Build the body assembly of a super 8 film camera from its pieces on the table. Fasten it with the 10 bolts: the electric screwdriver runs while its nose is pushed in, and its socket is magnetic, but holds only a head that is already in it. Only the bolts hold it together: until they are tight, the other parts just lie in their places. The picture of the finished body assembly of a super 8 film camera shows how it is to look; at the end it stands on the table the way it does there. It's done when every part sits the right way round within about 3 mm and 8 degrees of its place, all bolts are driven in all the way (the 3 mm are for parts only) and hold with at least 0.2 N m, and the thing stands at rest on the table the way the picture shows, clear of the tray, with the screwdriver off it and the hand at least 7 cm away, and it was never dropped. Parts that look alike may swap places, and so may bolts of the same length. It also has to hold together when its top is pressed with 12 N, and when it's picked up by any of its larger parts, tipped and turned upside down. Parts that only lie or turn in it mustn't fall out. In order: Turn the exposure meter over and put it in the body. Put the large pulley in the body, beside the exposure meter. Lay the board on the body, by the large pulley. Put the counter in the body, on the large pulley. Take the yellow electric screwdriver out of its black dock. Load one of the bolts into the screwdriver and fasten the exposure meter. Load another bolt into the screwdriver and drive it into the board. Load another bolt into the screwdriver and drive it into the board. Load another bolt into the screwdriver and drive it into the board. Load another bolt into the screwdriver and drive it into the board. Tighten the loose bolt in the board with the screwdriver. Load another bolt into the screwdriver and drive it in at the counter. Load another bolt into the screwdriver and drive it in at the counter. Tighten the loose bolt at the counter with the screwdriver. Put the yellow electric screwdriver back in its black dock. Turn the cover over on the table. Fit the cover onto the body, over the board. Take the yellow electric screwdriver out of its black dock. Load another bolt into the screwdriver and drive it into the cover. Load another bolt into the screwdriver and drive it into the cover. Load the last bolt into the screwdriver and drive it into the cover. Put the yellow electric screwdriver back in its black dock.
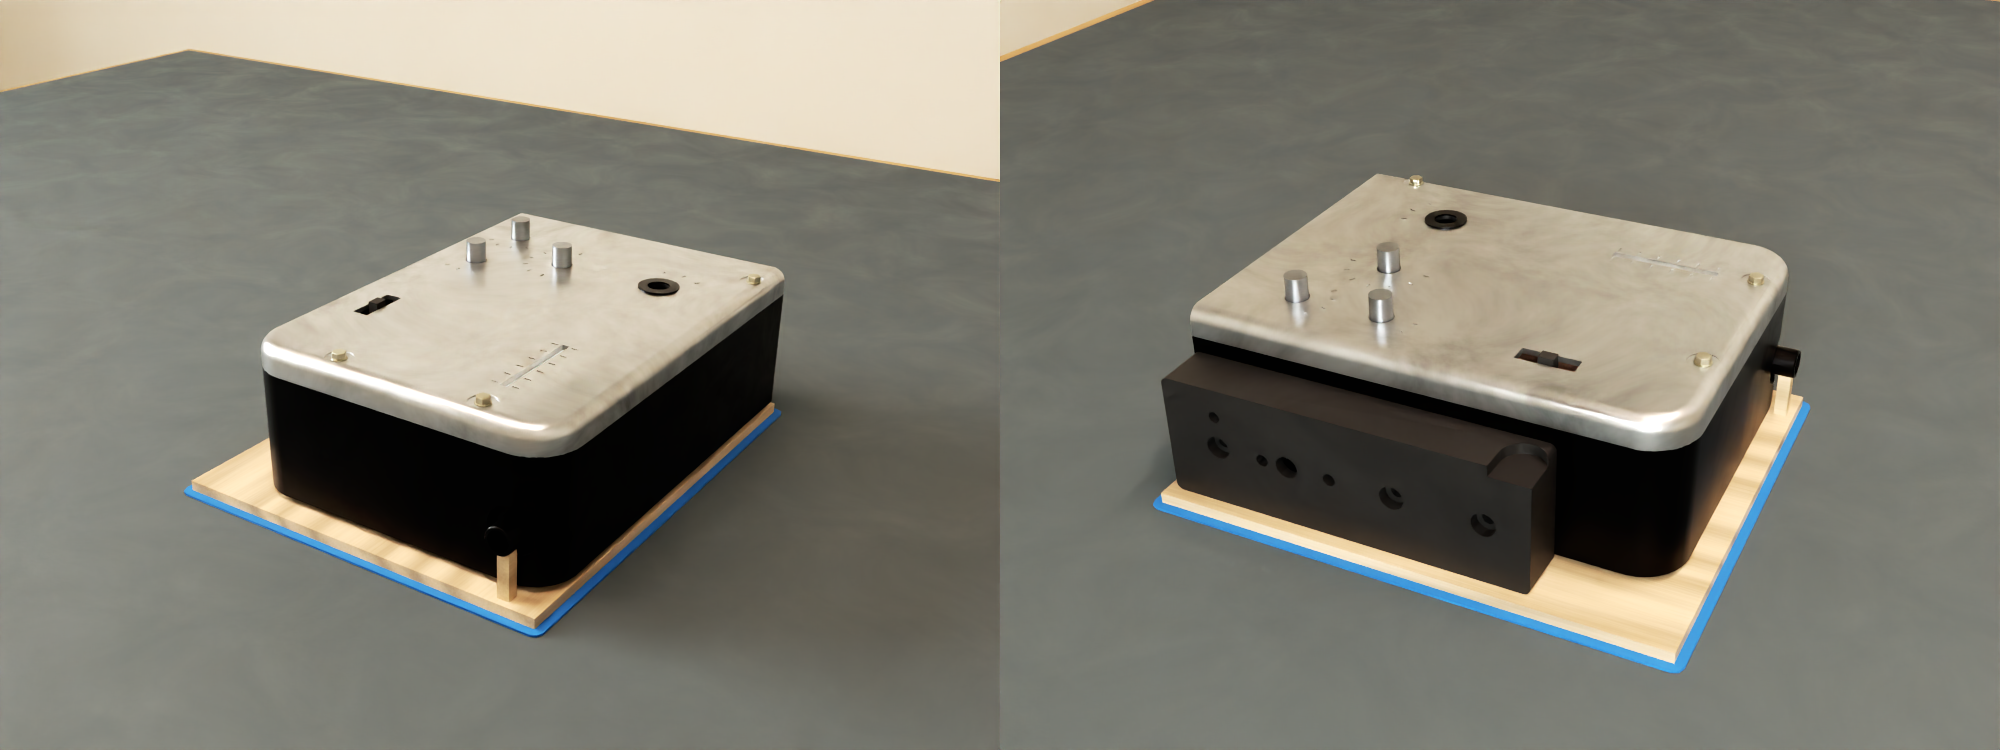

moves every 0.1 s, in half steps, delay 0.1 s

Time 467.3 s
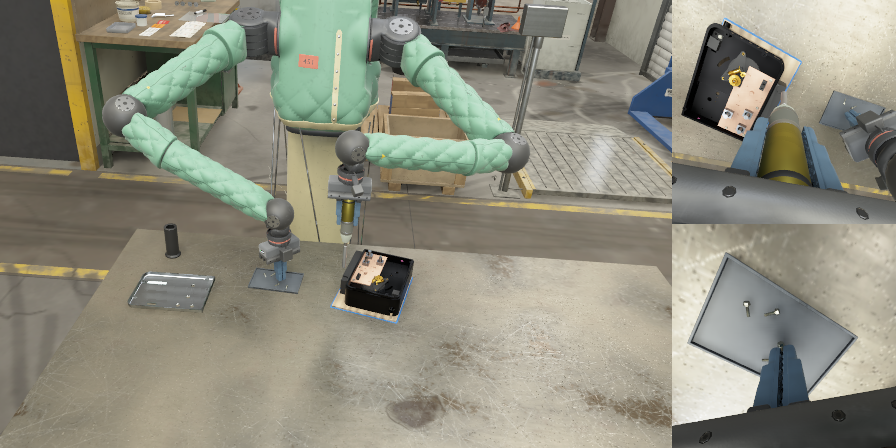C531 R473757597506600501582494557002e361650638 L516702588499600500400499505034e630664637

R476472415510552467500 L412484542
R478480415512556465500 L429488537e442508470
R480484415515558462500 L448490530e460484471
R484486424519558461500 L466492521e478470474
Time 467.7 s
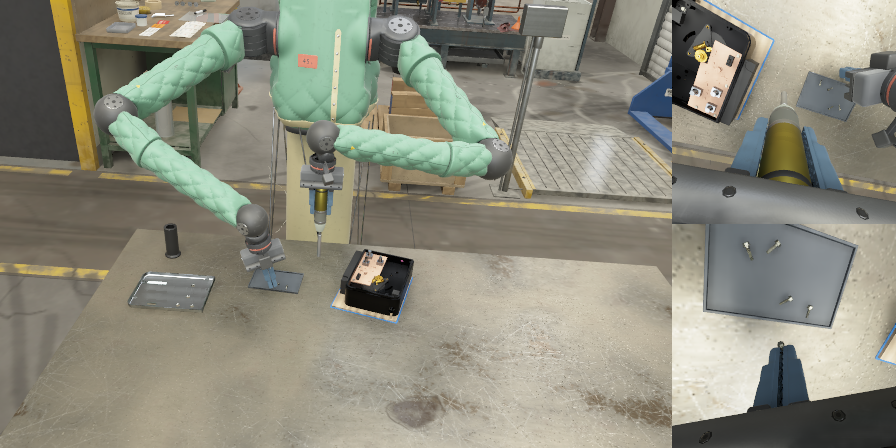C531 R468752580529596501593471523002e353653644 L498699597499600501400499506034e617666630

R490486439525558460500 L486496514
R496486451529556460500 L497496508
R503484468531552461500
R513482486535550459500
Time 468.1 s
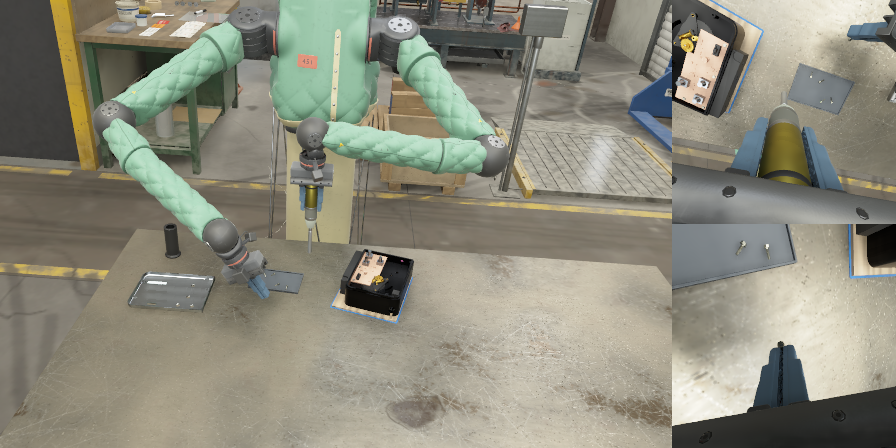C531 R465749566555583500581446478002e350661651 L493699600499600501400499506034e614662627

R517482505539548460500
R525482520543544459500
R530482537545540459500e498552534
R534482552549536460500
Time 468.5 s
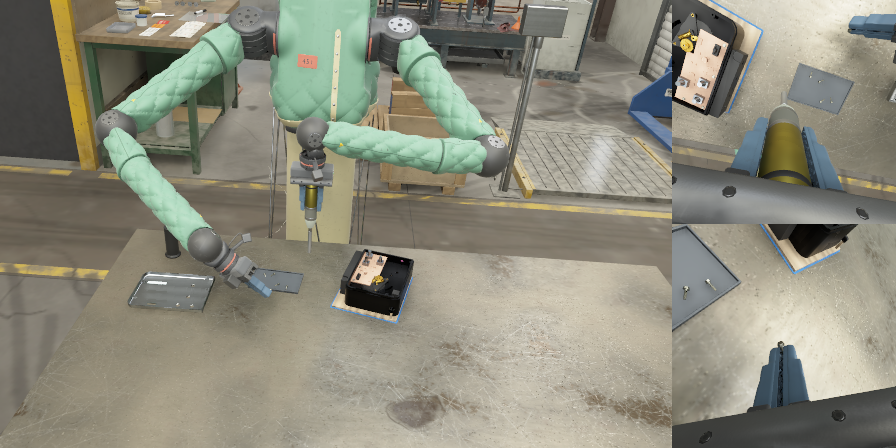C531 R468746565577564498548440437002e347671659 L493699600499600501400499506034e614662627

R540478565551532460500
R544478576553528460500
R546482587553524460500
R548486589551518462500
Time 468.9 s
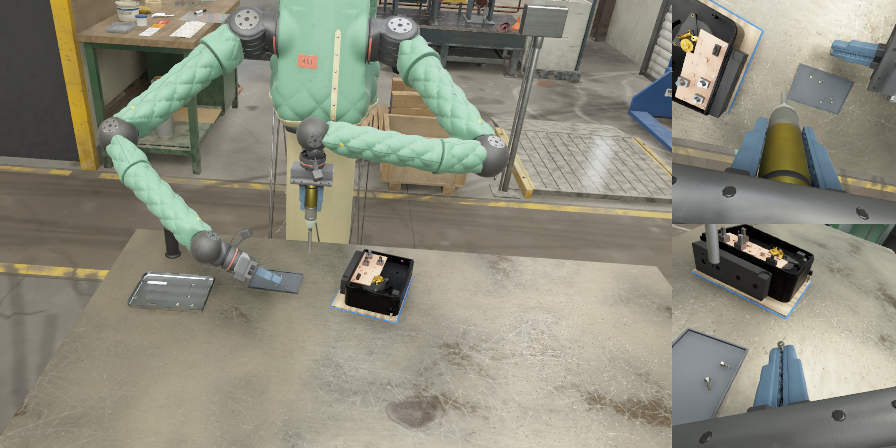C531 R475742577591541496514461409002e344680669 L493699600499600501400499506034e614662627

R551488586546514465500
R550488575539512470500e516554539 L502496502
R546490554528508478500
R539492535519504485500
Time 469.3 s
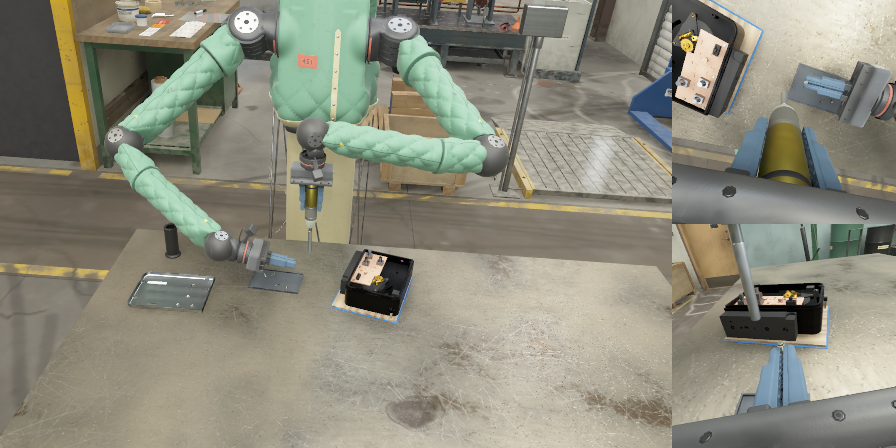C531 R485740594598518495496492400002e344691681 L493699600499600501400499506034e614662627

R528494517
R517496505502500498500
hold
hold
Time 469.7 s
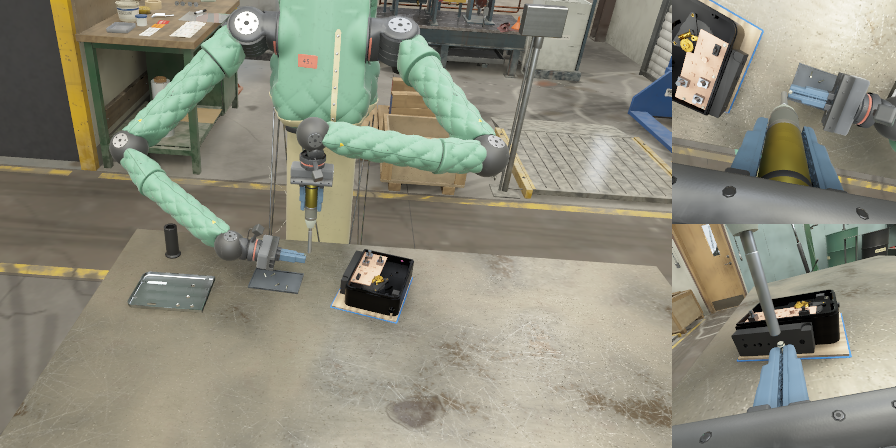C531 R490740598599512494494501400002e346695683 L493699600499600501400499506034e614662627

R502496502
hold
hold
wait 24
R506496503
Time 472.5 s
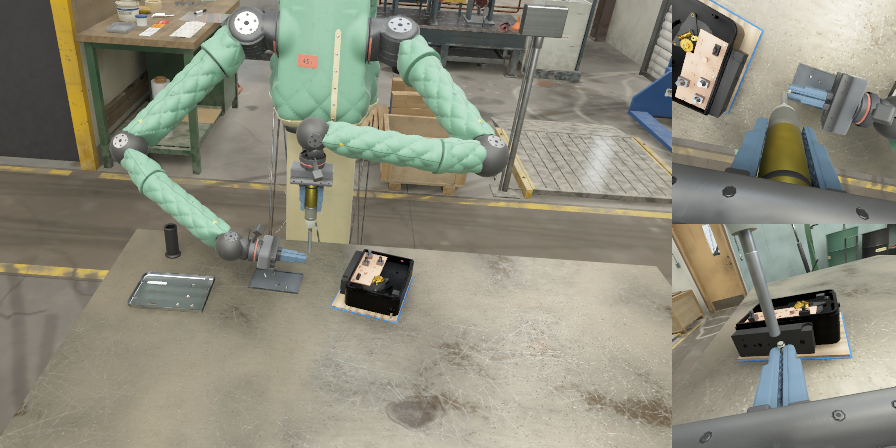C531 R491740598599512494494501400002e346695682 L493699600499600501400499506034e614662627

R509496506
R513494506
R515494507
hold
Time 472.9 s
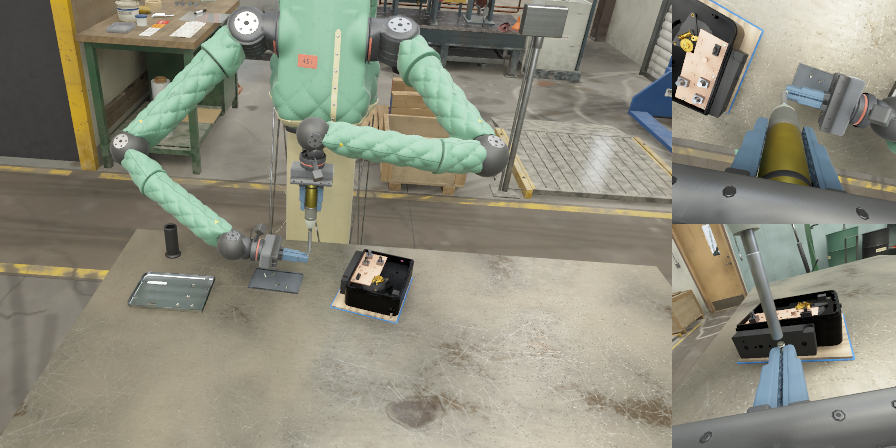C531 R492739599599512494494501400002e346695682 L493699600499600501400499506034e614662627

R506494503
R504492503
R502492502
R502490502
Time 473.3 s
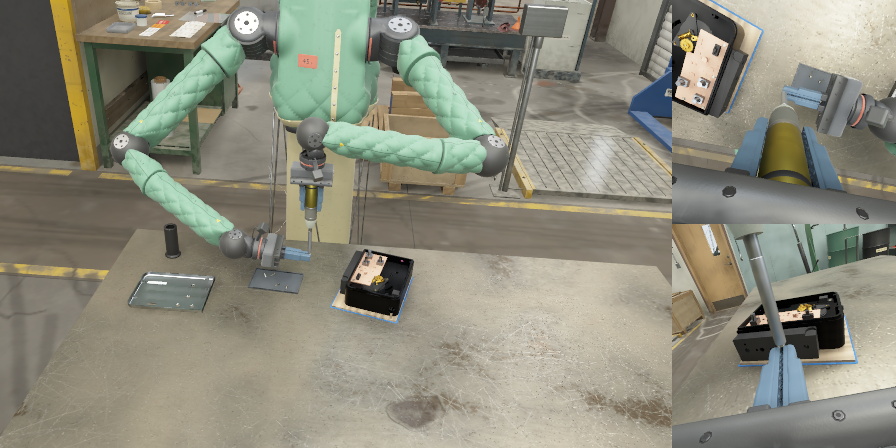C531 R493738599599512494494501400002e347695682 L493699600499600501400499506034e614662627

R502488502
R502484502
R502484500
R502484500
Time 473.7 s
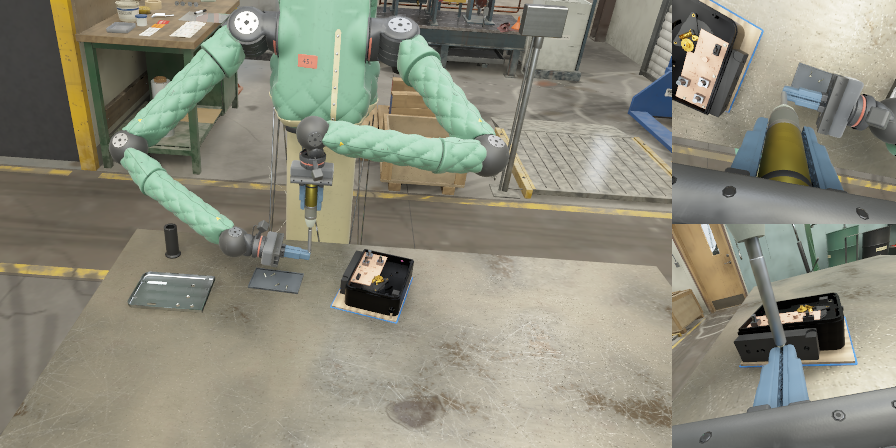C531 R493737599599513494494501400001e346694681 L493698600499600501400499506034e614662627

R502486502
R504488503
L501504504500500502500
hold
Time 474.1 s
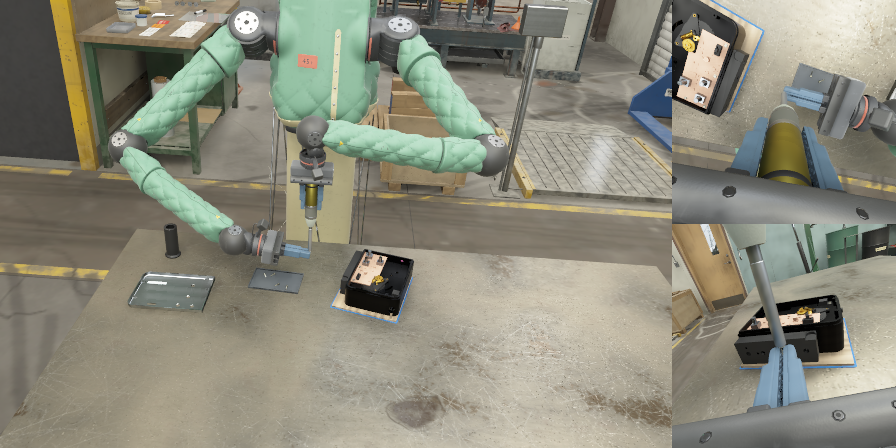C531 R493736599599513494494501400002e346694681 L494698600499600501400499505034e614662627

R502494502
L502502502
hold
hold
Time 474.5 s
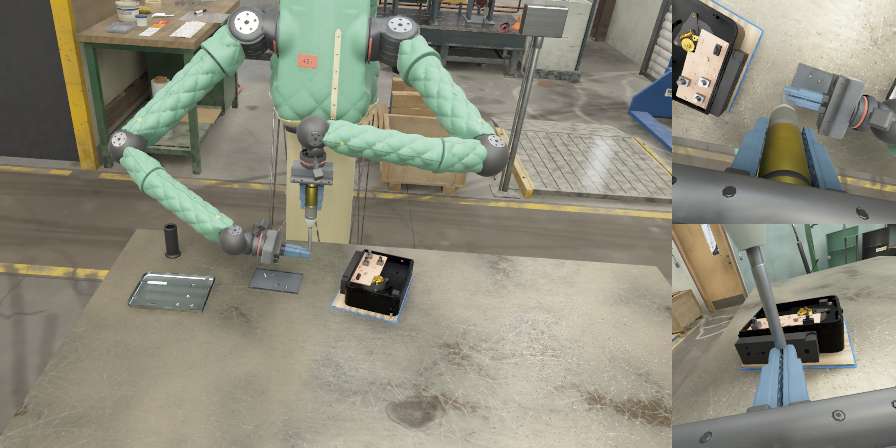C531 R493736599599513494494501400002e346694681 L493698600499600501400498505034e614662627

hold
hold
hold
R502494502500500500515
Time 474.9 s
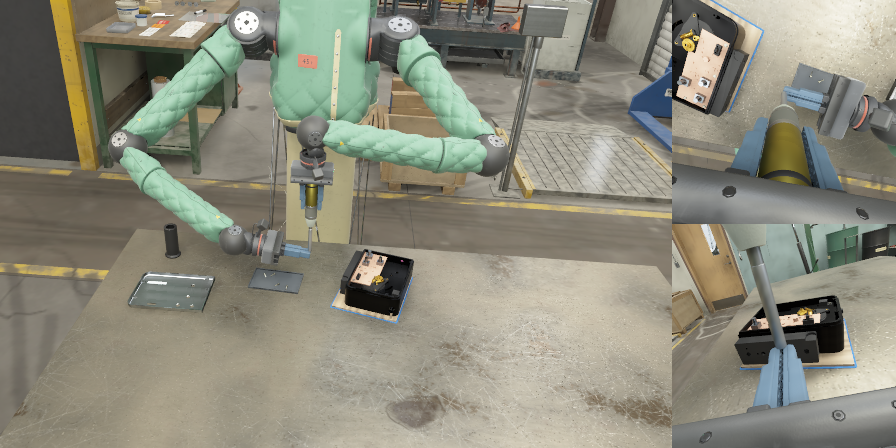C531 R493736599599513494494501400002e346694681 L493698600499600501400499505034e614662627

R504494503500500500512
hold
hold
hold
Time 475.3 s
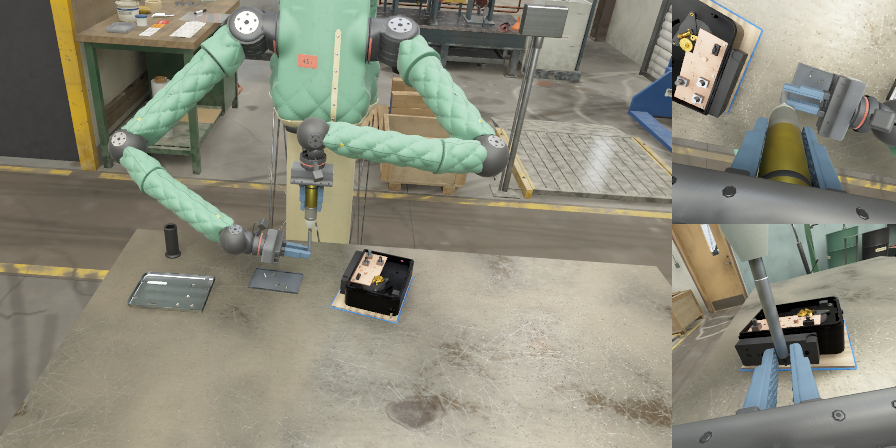C531 R493735599599513494494501400014e346693681 L493699600498600501400498505034e614662627

hold
hold
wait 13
R495498503 L506494501
R489500504 L514492500
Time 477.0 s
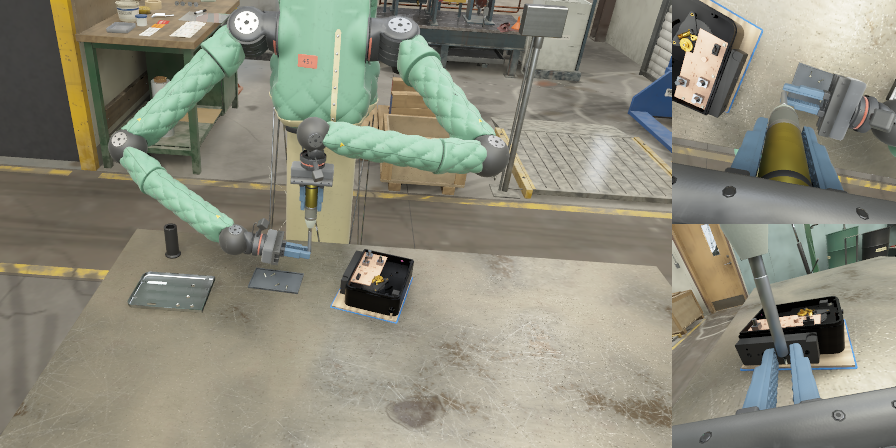C531 R493735599599513494494501400014e346694681 L493699600498600501400498505034e614662627

R483504505493498505500 L531490499
R479506505486496510500 L547492496
R473508504474492520500 L567494489e551484523
R471512505463490528500e479446470 L582496481
